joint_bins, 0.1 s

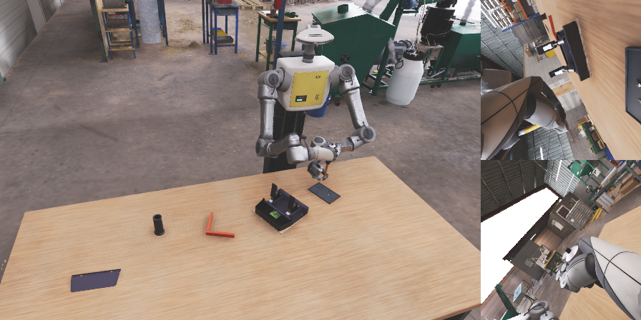R joints 29 12 5 105 97 -81 42, 580 -50 1083, -55 84 1, 84 55 3, 0, tips 22 61 116, 21 38 77, 6 37 76, -9 33 70. L joints 42 17 -79 96 -38 -61 10, 620 -105 901, 95 22 -24, -24 97 -3, 0, tips 19 -46 122, 20 -56 123, 7 -48 70, -11 -46 62. Torso joints 732. Base. Camera 1684 -879 1892, -78 24 -58, 27 96 4

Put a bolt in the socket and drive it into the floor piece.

128 128 128 128 128 128 128 0 128 128 128 128 128 128 128 128 128 128 128 128 128 128 128 128 128 128 128 0 128 128 128 128 128 128 128 128 128 128 128 128 128 128 128 128
